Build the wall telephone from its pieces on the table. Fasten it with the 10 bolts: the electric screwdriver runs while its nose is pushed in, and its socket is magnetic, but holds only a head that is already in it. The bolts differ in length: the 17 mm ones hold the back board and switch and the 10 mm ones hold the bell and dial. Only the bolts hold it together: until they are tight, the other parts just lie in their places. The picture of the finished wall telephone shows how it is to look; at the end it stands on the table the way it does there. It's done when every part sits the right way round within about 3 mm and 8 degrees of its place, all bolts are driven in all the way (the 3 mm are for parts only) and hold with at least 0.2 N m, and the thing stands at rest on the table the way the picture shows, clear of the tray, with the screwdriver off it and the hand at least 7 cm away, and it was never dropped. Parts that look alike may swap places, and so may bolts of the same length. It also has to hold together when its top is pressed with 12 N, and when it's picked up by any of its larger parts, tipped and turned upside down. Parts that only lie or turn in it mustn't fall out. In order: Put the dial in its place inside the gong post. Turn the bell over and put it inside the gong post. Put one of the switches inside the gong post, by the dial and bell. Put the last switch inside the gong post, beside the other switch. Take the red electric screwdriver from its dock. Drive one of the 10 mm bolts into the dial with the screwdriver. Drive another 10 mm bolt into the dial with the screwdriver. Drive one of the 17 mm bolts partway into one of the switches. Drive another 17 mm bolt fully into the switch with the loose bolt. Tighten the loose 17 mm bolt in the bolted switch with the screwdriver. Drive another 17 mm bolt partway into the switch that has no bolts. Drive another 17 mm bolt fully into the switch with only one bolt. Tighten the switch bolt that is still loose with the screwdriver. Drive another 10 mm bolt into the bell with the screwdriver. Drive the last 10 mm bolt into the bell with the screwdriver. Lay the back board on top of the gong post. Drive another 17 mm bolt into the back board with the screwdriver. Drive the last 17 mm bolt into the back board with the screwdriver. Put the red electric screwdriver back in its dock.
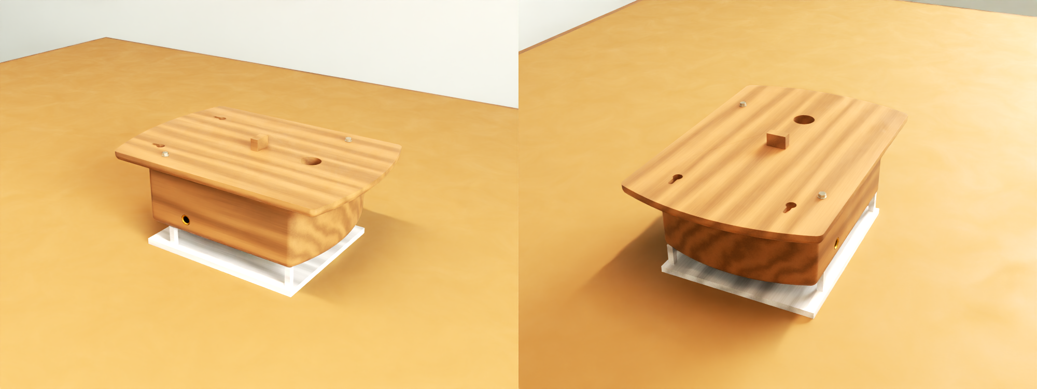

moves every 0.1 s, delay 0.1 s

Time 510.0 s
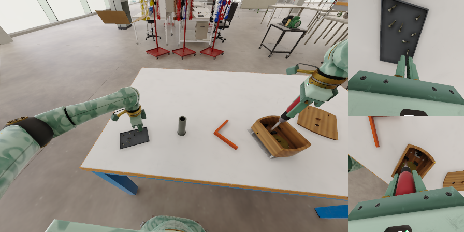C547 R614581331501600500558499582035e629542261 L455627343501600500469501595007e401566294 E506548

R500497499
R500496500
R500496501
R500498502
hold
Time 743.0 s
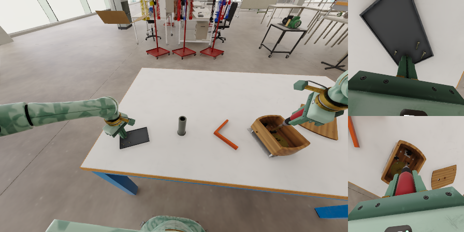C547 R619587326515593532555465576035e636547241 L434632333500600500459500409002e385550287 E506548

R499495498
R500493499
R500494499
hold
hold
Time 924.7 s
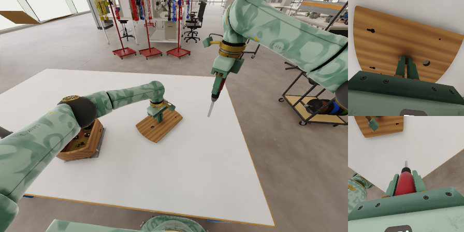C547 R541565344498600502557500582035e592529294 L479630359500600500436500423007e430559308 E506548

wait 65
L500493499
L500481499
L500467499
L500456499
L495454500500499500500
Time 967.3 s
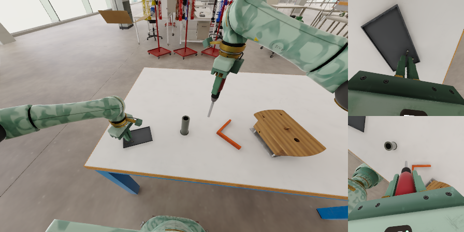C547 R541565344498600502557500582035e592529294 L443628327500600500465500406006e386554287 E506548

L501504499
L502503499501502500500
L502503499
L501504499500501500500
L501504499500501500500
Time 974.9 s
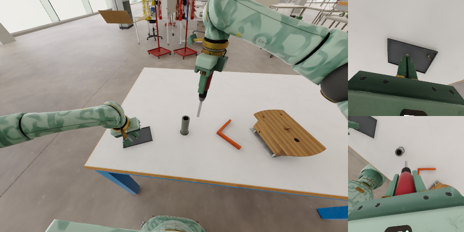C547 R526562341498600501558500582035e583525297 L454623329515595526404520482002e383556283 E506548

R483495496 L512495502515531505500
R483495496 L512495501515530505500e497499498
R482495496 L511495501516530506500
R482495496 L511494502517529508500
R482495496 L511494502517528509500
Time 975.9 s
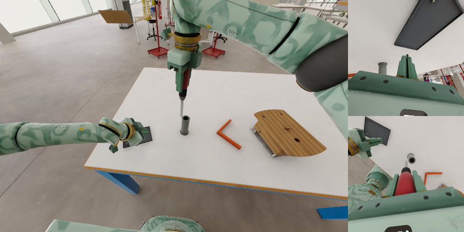C547 R506558338499600501557500582035e566520299 L467617332533576556451464579002e382558280 E506548

R483495497500501501500e485500501 L511494501521524514500e503500503
R482495496 L511494502521523515500
R484496496 L512494502521522516500
R485495497501500500500 L512494501522521516500
R486496497 L511494500522520517500
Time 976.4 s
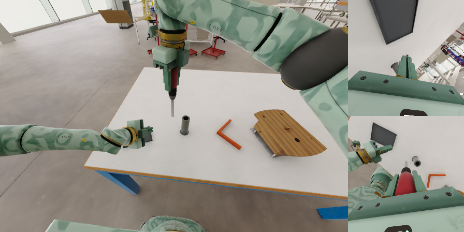C547 R497556336498600501558500581035e559519299 L473614333539563567497429570002e383559282 E506548

R487496497 L511494500522519518500
R490498498 L511493501523517518500
R492500498 L511493501523516518500e508500507
R495501498 L511494501524516519500
R497503499 L510494501524515520500
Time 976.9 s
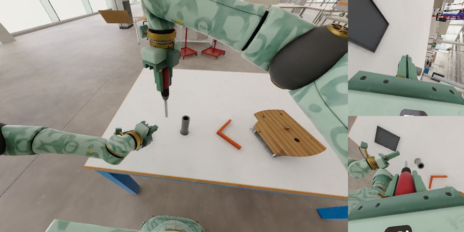C547 R491556335498600502558500581035e553519298 L479611334545547576544414527002e387560285 E506548

R498505499 L510495500524513521500
R499505499 L511494501524512521500
R500504499 L511493500524511521500e514501512
R501503499 L511493500525509521500
R501502499 L511494501525508522500
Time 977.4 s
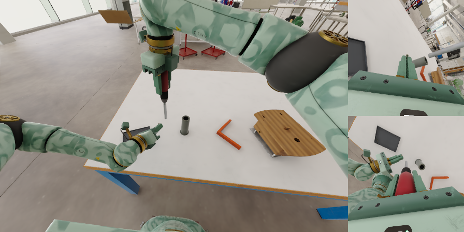C547 R491559335498600502558500581035e553520299 L486608335548527583578443473002e394561291 E506548

R500501499 L510493500525507522500
R500501499 L510493500525506522500e516500511
L510494500524505521500
L508495500518503516500
R500499499 L505497499511501509500
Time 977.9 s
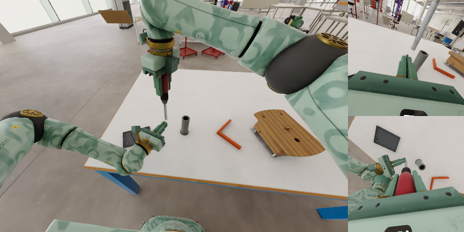C547 R491560335498600502558500581035e553521299 L491605335550510586587491451002e401562296 E506548

L502498499505500504500
R500499499
L500499499500500500500
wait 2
L500500500
hold
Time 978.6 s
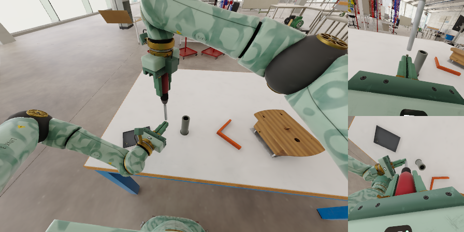C547 R491560335498600502558500581035e553521299 L491604335550507587587500450002e403563297 E506548

hold
L500499499
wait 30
R500499499
R500501499
R499503499
R499504499
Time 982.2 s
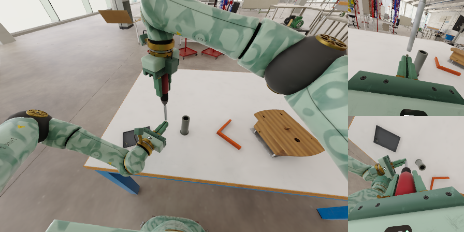C547 R491562335498600502558500581035e553522299 L491605335550507587587500450002e403562297 E506548

R500503499
R500501499
R500500499
hold
hold
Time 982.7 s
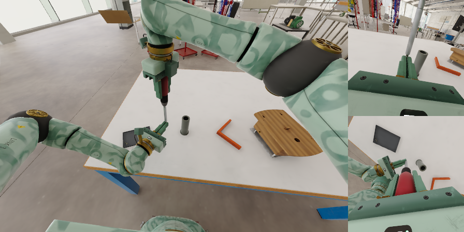C547 R490563335498600502558500581035e554523299 L491605335550507587587500450002e403562297 E506548

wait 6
R501499499
R501501499
R501502499
R500503500
R500504500
R500505499 L500498499501500500500
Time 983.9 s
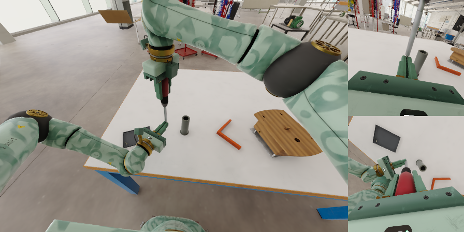C547 R491564335498600502558500581035e554524299 L491605335550508586587500450002e403562297 E506548

R501506499
R501505499
hold
R500502499 L500496500
hold
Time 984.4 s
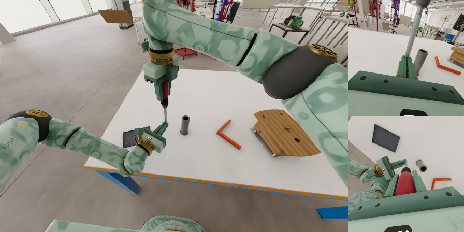C547 R491566335498600502558500581035e554525299 L491605335550508586587500450003e403562297 E506548

R500502499
hold
hold
hold
R500502499499500500490 L500498500501500500500
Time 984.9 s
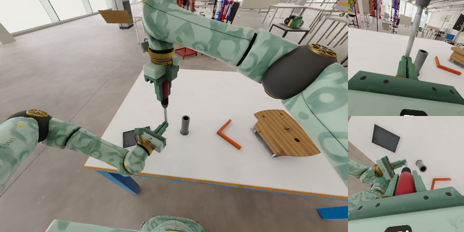C547 R491566335498600502558500582034e554525299 L491605335550508586587500450003e403562297 E506548

R500501499499500500490 L500497499
R500498498500501500490
R500496498500501499490 L500498499501500499514
L500498500501500499514
hold
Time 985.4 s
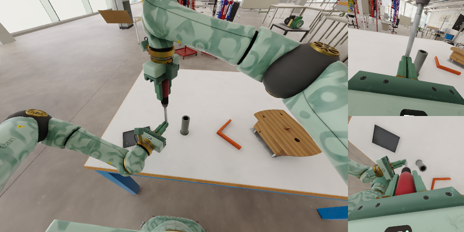C547 R491565335498600502558499581035e554524299 L491604335550507586586500450011e403562297 E506548

R500498500500500501500 L500501499
hold
R500497499
R500496499
R500494499
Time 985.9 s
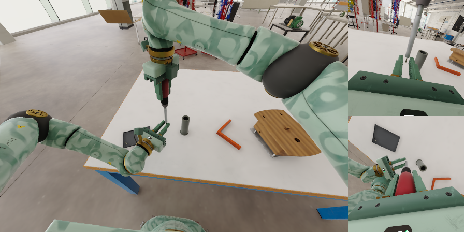C547 R491565335498600501558500581035e554524299 L491604335550507586587500450016e403562297 E506548

R500492499
R500492499
R500493499
R500495499
R500496499
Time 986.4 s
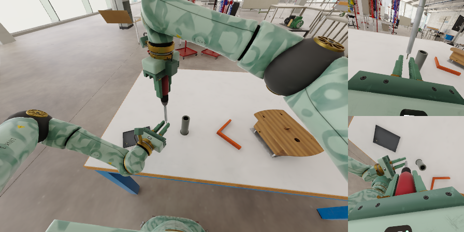C547 R491562335498600501559500581035e554522299 L491605335550507586587500450016e403562297 E506548

hold
hold
hold
hold
hold
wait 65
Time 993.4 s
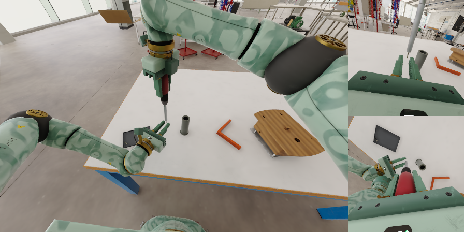C547 R491561335498600502558500581035e554522299 L491605335550507586587500450016e403562297 E506548

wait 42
R502496499 L498499496499500500497
R505491499 L493499489498500498508
R513489497 L490500486493499494508e489499493
R526494495 L488502491485498487508
R537499495 L489504497479496481508
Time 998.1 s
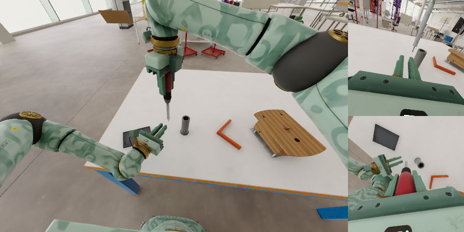C547 R497559334498600502558499581035e561520299 L488605331550512586586485452012e398562294 E506548

R542501495 L489506499475494478508
R542500495e540505496 L488506499474493477508e484495490
R542500494 L487506499475492478508
R542500494 L487506499475491478500
R542500494 L487506499475490478500
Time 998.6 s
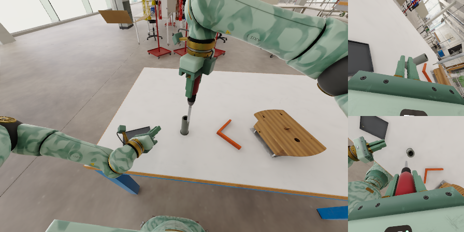C547 R518560332498600502558500581035e579522297 L481608331547530583575437480008e391561289 E506548

R542500494 L488506498475488479500
R542500495 L488505499476487480500e489495491
R542500495 L487505499476486480500
R542500495e531507484 L487506499476484480500
R543500495 L487506498476483481500
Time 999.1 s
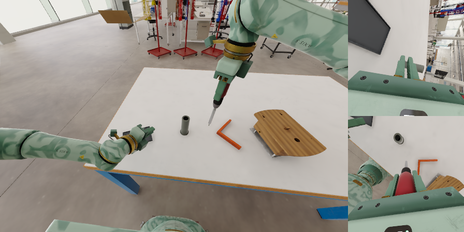C547 R541560330498600502558500581035e598524290 L474611330544549575541414531008e383559282 E506548

R543500495 L487506499477482482500
R542500495 L487505499478481482500e494493494
R541500494 L487506498478480483500
R541500494 L487506498478479484500
R541500494 L487506498478478485500
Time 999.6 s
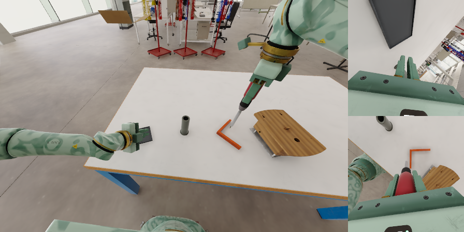C547 R566561327498600502559500581035e616528277 L466616330537567564487435575008e379556278 E506548

R542500495 L487505498479477485500
R542500495e517509480 L487504498480476486500
R542500494 L487504498480475487500
R541500494 L487505499480474488500
R541500495 L487505498481473489500
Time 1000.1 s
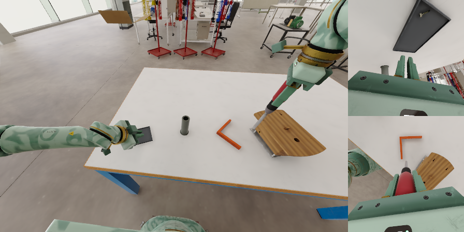C547 R587562325498600502558500581035e625531267 L460619329531579553442472576008e377555276 E506548

R541500495 L487504498482472490500
R542500494 L486505498482472491500e500495502
R542500494 L486505498483471491500
R541499495 L487505498483470493500
R540499495 L487504498484470494500
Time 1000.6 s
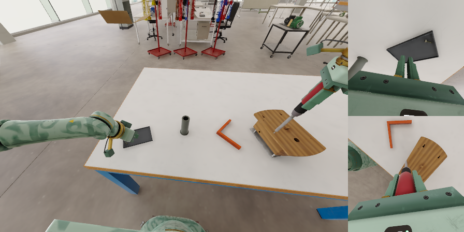C547 R610563322498600502558500581035e631533257 L452622328522590538407507537008e377553277 E506548

R541500495 L487504498485470495500
R542500494500500499500 L486505497485469496500
R541500494 L486504497486468497500
R539501495 L486504497487468498500e503495507
R535501495 L486504497487468499500
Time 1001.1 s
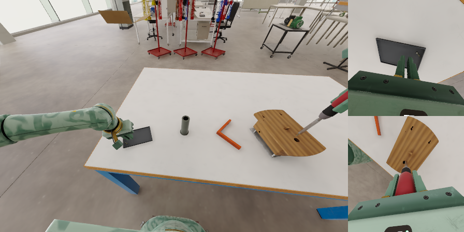C547 R636564320498600501558500581035e634535251 L444624326511597520407517468008e379551279 E506548

R529500496 L487504498488467501500
R522498497 L487504498489467502500
R515498498 L487503498490468503500
R510499499 L488503498491473503500
R505499499 L492502498494482502500
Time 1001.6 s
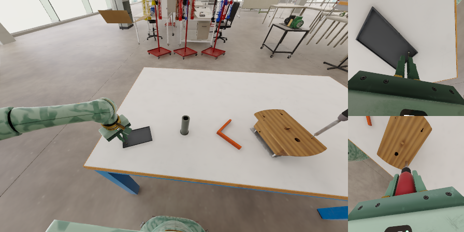C547 R647564318498600501558500581035e634535251 L438626325502600504438505422008e380550282 E506548

R502498499 L496500499497490501500
L498500499499496501500
L500500499
hold
hold
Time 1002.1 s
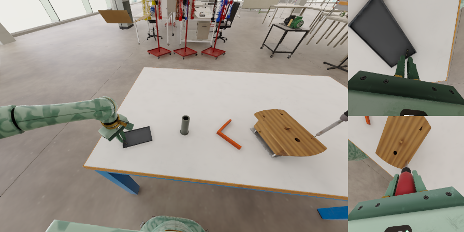C547 R648564318498600501558500581035e634535251 L436626325500600500449500414008e381550283 E506548

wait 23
R500499499
R500501499
R500501499
R500500498
R500500499
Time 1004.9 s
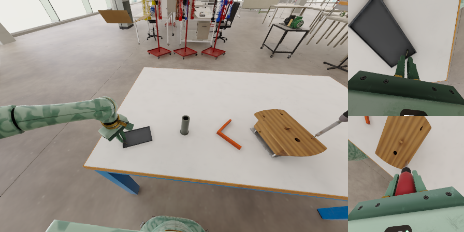C547 R648565318498600501558500581035e634535251 L436626325500600500449500414008e381550283 E506548

R500499499
hold
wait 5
R499500499
hold
R500500499
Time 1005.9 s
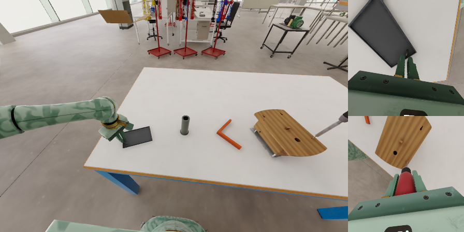C547 R648565318498600501558500581035e634536250 L436626325500600500449500414008e381550283 E506548

hold
R500500499
R499500499
R499500499
hold
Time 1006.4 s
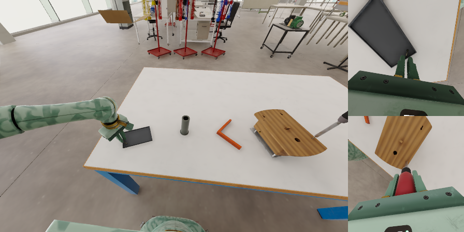C547 R648566318498600502558500581035e634536250 L436626325500600500449500414008e381550283 E506548

R500500500
hold
hold
hold
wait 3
R500498499
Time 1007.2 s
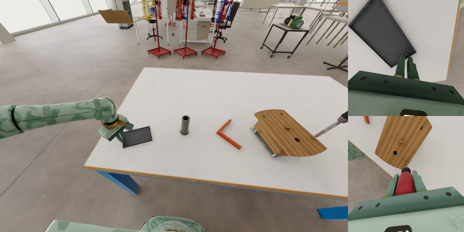C547 R648566318499600501558500581035e634536250 L436626325500600500449500414008e381550283 E506548

R500497499
hold
hold
R499499500
hold
R499500499
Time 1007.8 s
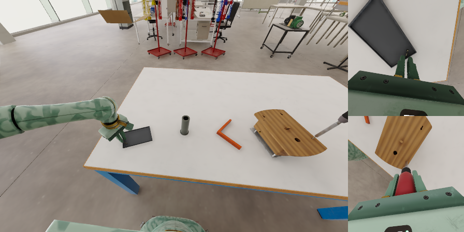C547 R648566318498600501558500581035e634536250 L436626325500600500449500414008e381550283 E506548

R500500499
R500500499
R500500499
hold
hold
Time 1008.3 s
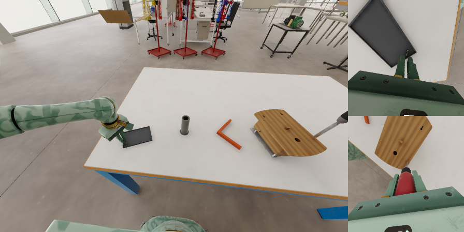C547 R648567318498600502558500581035e634536250 L436626325500600500449500414008e381550283 E506548

hold
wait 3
R500500499
R500504499
R500506499
R499506499
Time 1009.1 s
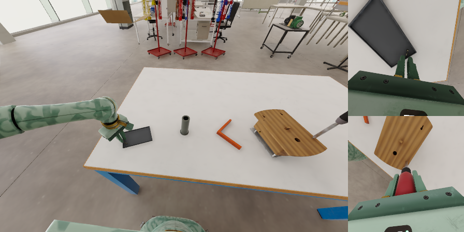C547 R648568318498600502558500581035e634537250 L436626325500600500449500414008e381550283 E506548

R499504499
R500504499
hold
hold
hold
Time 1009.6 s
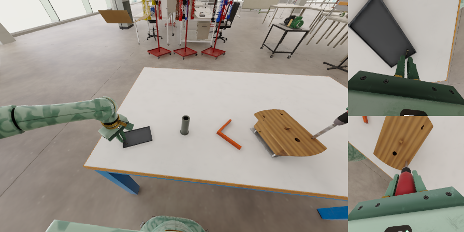C547 R648569318498600502558499581035e635538249 L436626325500600500449500414008e382550283 E506548

R500503500
R500504500 L500499500
hold
hold
R500504499
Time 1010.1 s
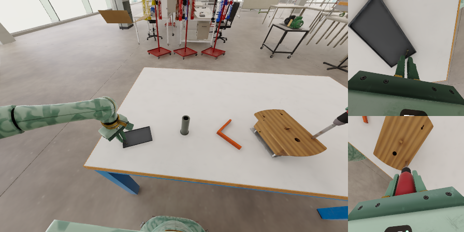C547 R648569318499600502558499581035e635538249 L436626325500600500449500414008e382550283 E506548

hold
hold
hold
R500504500
hold
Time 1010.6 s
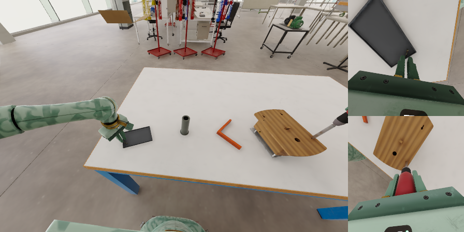C547 R648570318499600502558499581035e635538249 L436626325500600500449500414008e382550283 E506548

hold
hold
R500504499
hold
hold
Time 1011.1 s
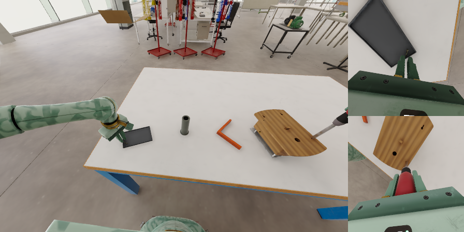C547 R648570318499600502558499581035e635538249 L436626325500600500449500414008e382550283 E506548

R500504500
hold
hold
R500504499
hold
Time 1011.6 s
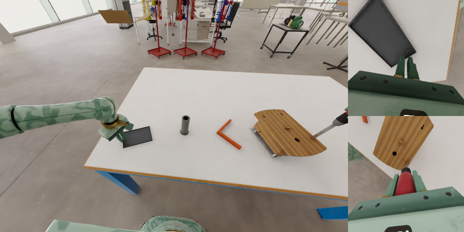C547 R648570318499600502558499581035e635538249 L436626325500600500449500414008e382550283 E506548

hold
R501504500
R500505500
hold
hold
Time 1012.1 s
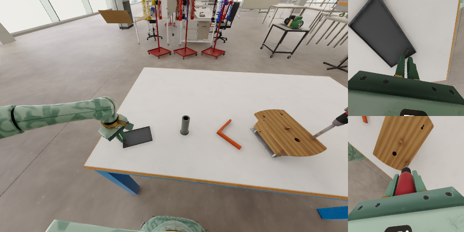C547 R648570318499600502558499581035e635538249 L436626325500600500449500414008e382550283 E506548

hold
hold
hold
hold
hold
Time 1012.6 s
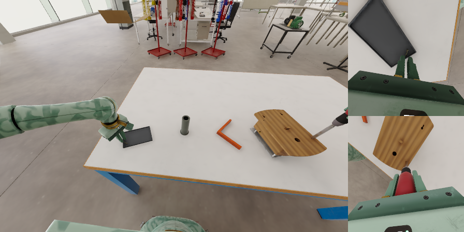C547 R648570318499600502558499581035e635538249 L436626325500600500449500414008e382550283 E506548

hold
R500505499
hold
hold
R501504500
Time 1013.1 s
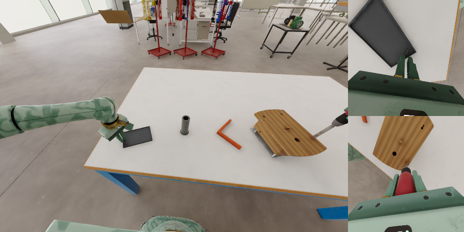C547 R648571318499600502558499581035e635538249 L436626325500600500449500414008e382550283 E506548

hold
hold
hold
R500505499
hold
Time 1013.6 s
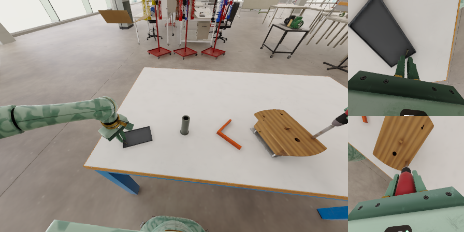C547 R648571318499600502558499581035e635538249 L436626325500600500449500414008e382550283 E506548

hold
hold
R500504500
hold
hold
